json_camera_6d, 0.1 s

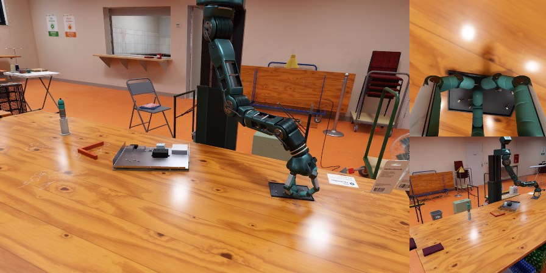R 329 210 910, -5 96 27, -88 -17 44, 15, tips 0 -16 137, 14 8 136, -14 8 137. Base. Camera 494, 5 -94 -34
{"arm": {"position": [0.329, 0.210, 0.910], "rotation": [-0.473, 0.217, -0.854, -0.880, -0.171, 0.443], "gripper": 0.015, "thumb": [0.000, -0.016, 0.137], "index": [0.014, 0.008, 0.136], "middle": [-0.014, 0.008, 0.137]}, "base": [0.000, 0.000, 0.000]}

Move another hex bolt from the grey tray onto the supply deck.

{"arm": {"position": [0.329, 0.216, 0.912], "rotation": [-0.473, 0.216, -0.854, -0.880, -0.169, 0.444], "gripper": 0.015, "thumb": [0.000, -0.016, 0.137], "index": [0.014, 0.008, 0.136], "middle": [-0.014, 0.008, 0.137]}, "base": [0.000, 0.000, 0.000]}
